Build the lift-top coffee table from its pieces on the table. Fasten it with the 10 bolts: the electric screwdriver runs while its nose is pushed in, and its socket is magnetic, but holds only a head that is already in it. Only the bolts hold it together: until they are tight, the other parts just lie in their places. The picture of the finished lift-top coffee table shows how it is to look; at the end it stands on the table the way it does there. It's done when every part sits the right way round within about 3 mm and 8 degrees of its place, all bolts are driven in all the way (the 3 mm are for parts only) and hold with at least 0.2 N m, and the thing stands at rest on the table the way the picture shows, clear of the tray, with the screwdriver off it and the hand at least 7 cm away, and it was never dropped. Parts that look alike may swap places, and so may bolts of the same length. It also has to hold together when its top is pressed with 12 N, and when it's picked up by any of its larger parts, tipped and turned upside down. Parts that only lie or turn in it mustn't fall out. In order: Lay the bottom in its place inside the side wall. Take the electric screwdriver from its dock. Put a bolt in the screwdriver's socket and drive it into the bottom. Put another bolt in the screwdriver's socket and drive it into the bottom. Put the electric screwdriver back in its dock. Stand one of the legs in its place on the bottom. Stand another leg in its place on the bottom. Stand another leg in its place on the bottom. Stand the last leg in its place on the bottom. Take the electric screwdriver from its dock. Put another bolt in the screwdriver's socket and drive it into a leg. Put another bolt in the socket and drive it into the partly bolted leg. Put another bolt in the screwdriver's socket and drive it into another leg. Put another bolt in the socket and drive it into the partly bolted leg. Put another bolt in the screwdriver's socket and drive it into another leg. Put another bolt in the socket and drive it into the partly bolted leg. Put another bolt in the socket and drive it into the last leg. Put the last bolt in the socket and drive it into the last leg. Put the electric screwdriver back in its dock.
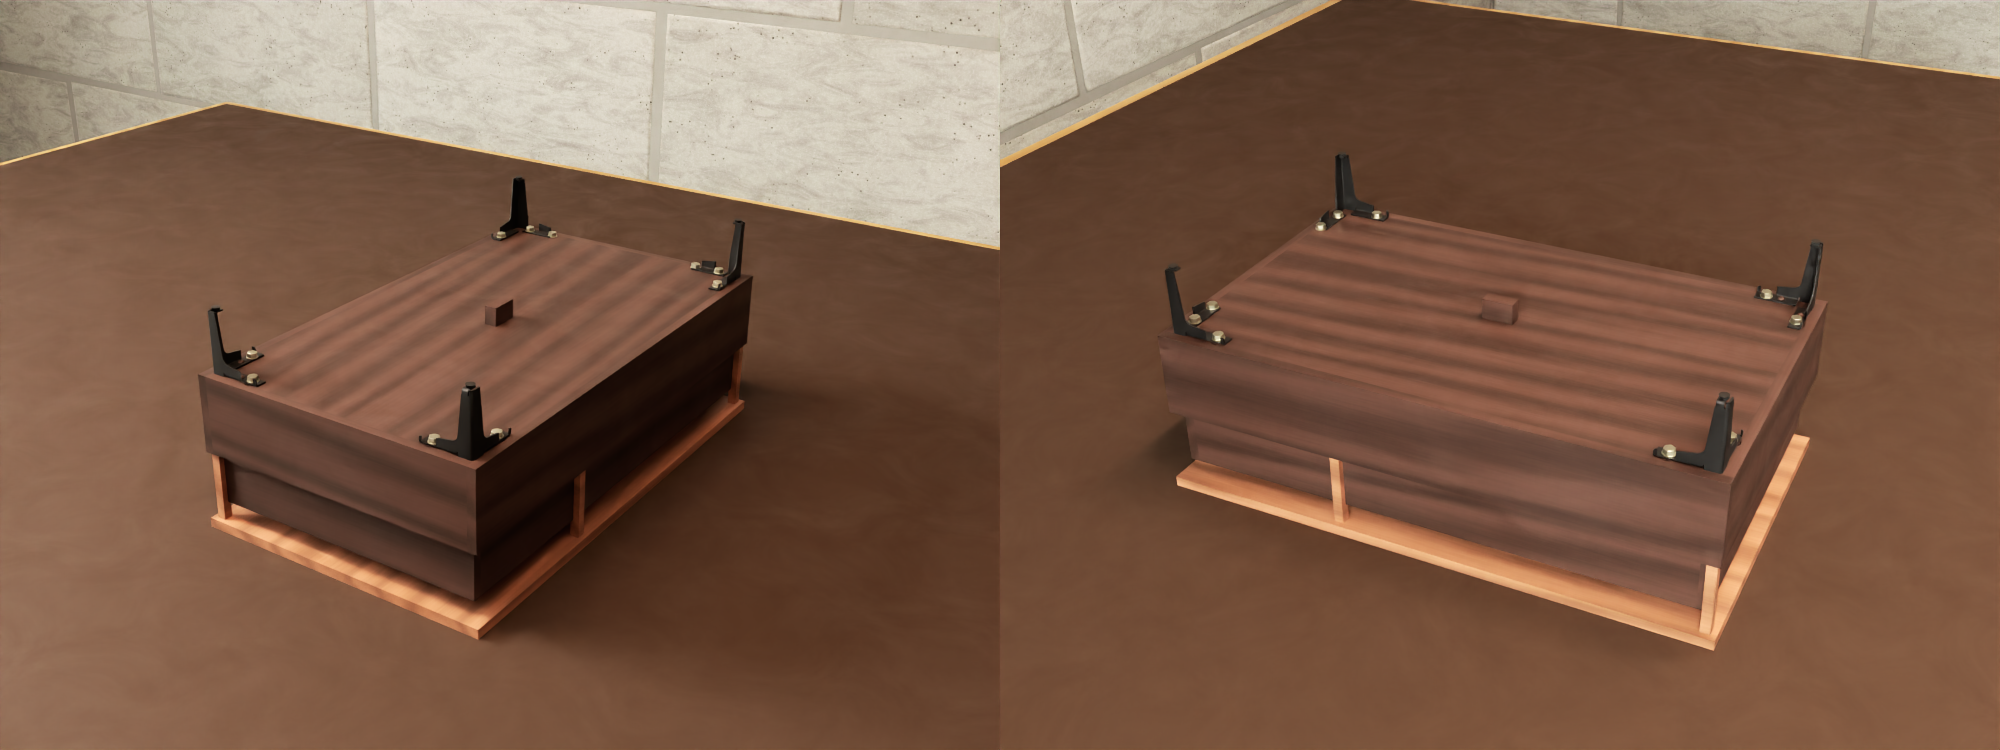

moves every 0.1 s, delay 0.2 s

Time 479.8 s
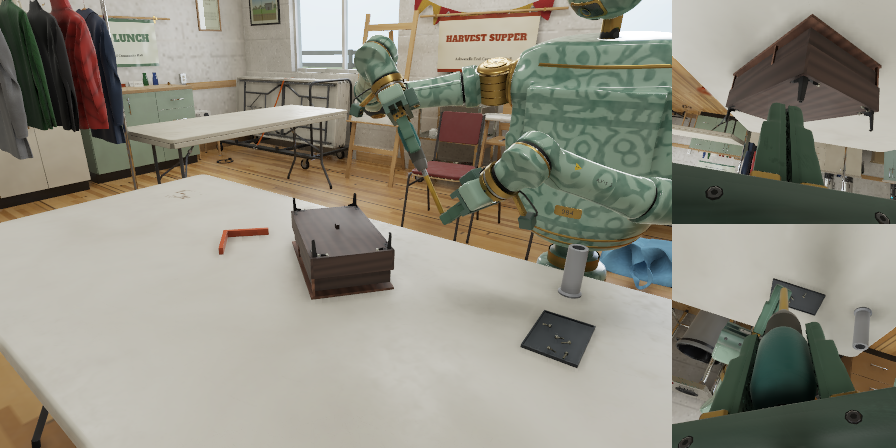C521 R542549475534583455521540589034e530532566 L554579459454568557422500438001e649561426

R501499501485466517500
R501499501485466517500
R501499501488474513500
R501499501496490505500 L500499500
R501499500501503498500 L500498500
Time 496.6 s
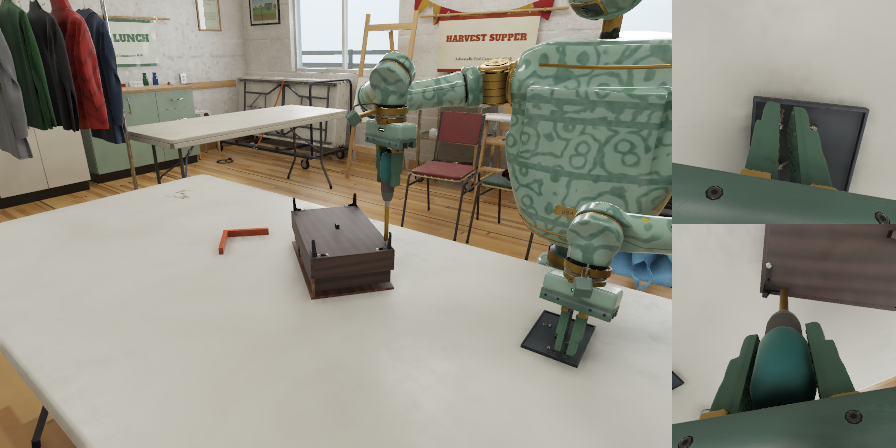C521 R529567483499600498445501583034e529532553 L599623410487598488431500572008e678569415

R500503501 L501505500
R500504501 L501503500
R500506501 L501502500
hold
hold
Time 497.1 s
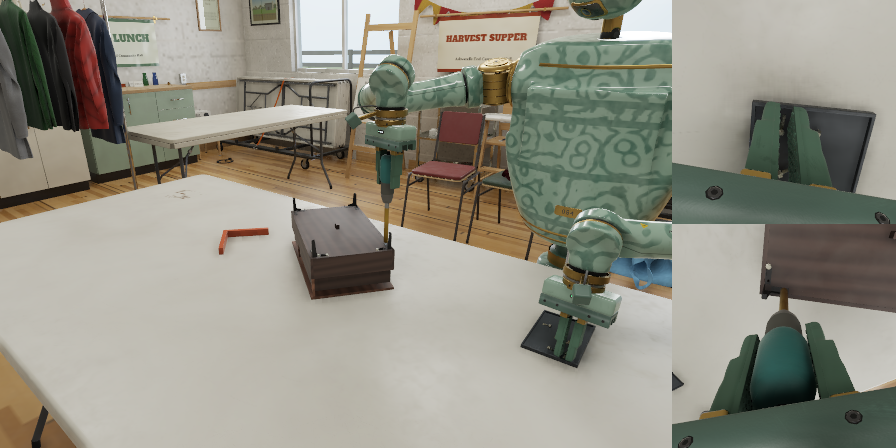C521 R529569483499600498445501583034e529533553 L599626410487598488431500572008e678570415

L500500500500500500503
L500500500500500500503
L500500500
R501504501 L500500500500500500496
hold
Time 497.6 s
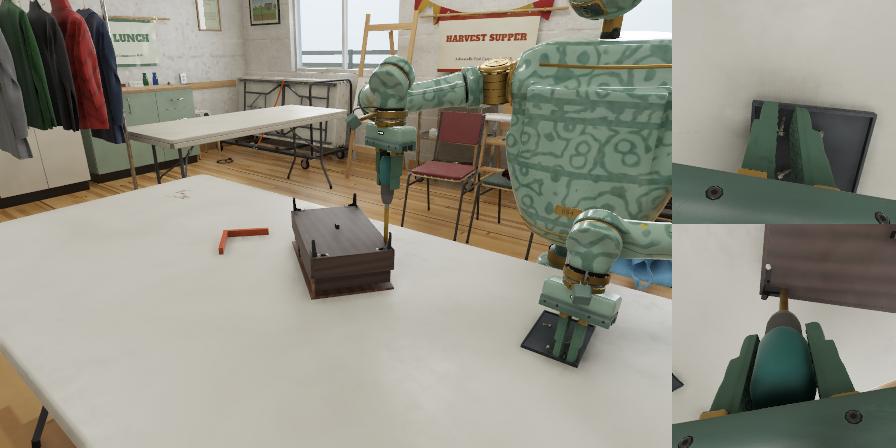C521 R529569483499600498445501583034e529533553 L599626410487598488431500572011e678570415

hold
hold
hold
R500504500
hold
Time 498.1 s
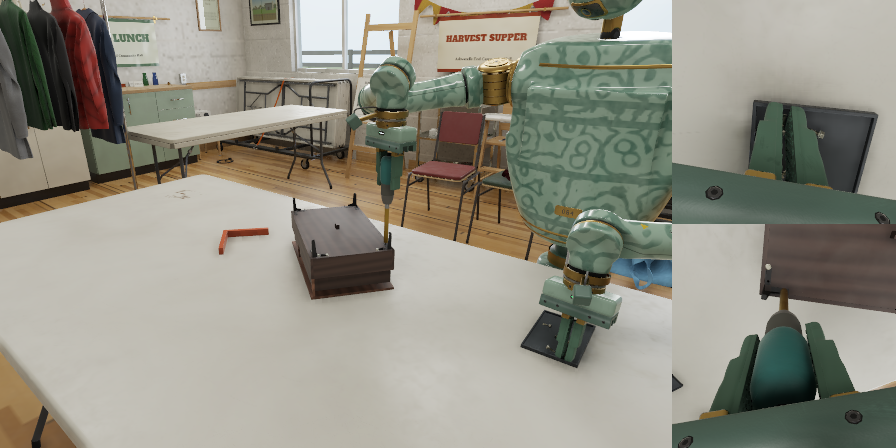C521 R529569483498600498445501583034e529534553 L599626410487598488431500572005e678570415

hold
R500503501
hold
R501503501 L502500502
L504500504
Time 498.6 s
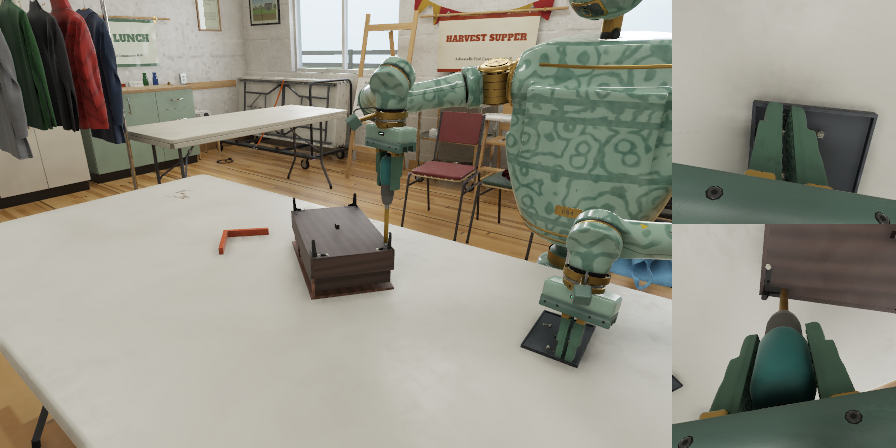C521 R529570483499600498445501583034e529534553 L599626410487598488431500572005e678570415

L504499504
L504499503500500499500
L502500502503500496500
R500504500 L500501501507500493500
L499501500508500492500
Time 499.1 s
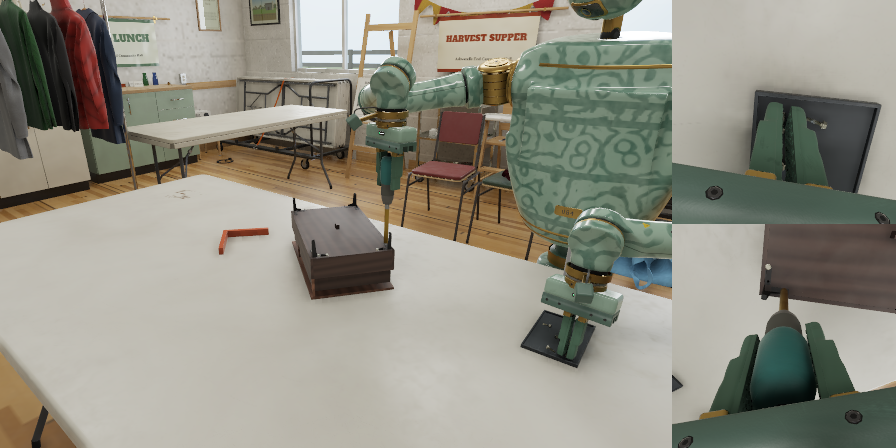C521 R529569483498600498445501583034e529534553 L600626411488598488431500572005e679570415

L500502500508500493500
L500501500505500495500
hold
hold
hold
